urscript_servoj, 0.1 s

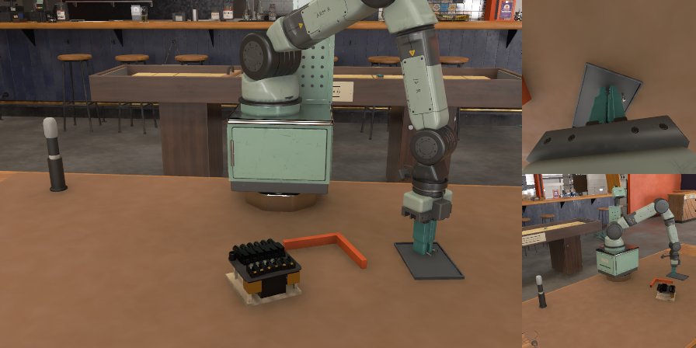R joints -48 58 2 107 -7 15 20, 288 316 16, 0 0 -100, -60 80 0, 6. Camera 1282 79 502, -94 -10 -32, -10 99 0
servoj([-0.8446, 1.0122, 0.0396, 1.8689, -0.1264, 0.2615, 0.3434])
rq_move(238)

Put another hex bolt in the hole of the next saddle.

servoj([-0.8454, 0.9989, 0.0406, 1.8770, -0.1254, 0.2671, 0.3440])
rq_move(255)
